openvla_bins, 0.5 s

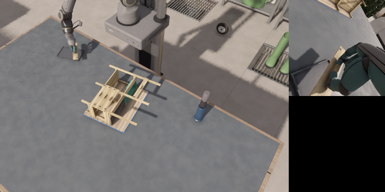R -430 -279 1554, -1 60 80, 19 79 -58, 6, tips 15 27 90, 15 53 91, 5 38 53. Base. Camera 1138, 1 -59 -81

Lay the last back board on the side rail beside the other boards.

140 154 108 128 138 143 0 128 128 128 128 128 128 128 128 128 128 128 128
